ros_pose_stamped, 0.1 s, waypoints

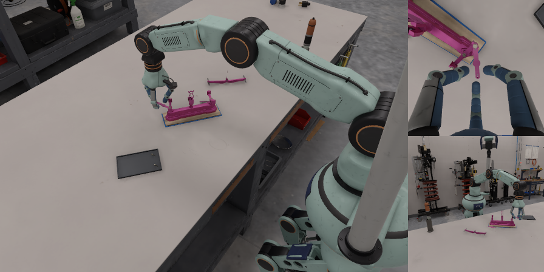R 667 47 87, 0 0 -100, 52 85 0, 31, tips 0 -23 146, 21 12 147, -20 12 146. Base. Camera -14 649 836, 42 -54 -73, -79 -61 -1
pose: {position: {x: 0.6673, y: 0.0474, z: 0.0867}, orientation: {x: 0.270, y: 0.963, z: 0.001, w: 0.000}}
gripper: {position: 0.0311}
thumb: {thumb_x: 0.0000, thumb_y: -0.0229, thumb_z: 0.1462}
index: {index_x: 0.0210, index_y: 0.0119, index_z: 0.1466}
middle: {middle_x: -0.0204, middle_y: 0.0119, middle_z: 0.1464}
base: {forward: 0.0000, left: 0.0000, turn_left: 0.000}

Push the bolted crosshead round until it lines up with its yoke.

pose: {position: {x: 0.6673, y: 0.0418, z: 0.0868}, orientation: {x: 0.314, y: 0.949, z: 0.001, w: 0.001}}
gripper: {position: 0.0315}
thumb: {thumb_x: 0.0000, thumb_y: -0.0239, thumb_z: 0.1467}
index: {index_x: 0.0204, index_y: 0.0113, index_z: 0.1459}
middle: {middle_x: -0.0211, middle_y: 0.0123, middle_z: 0.1463}
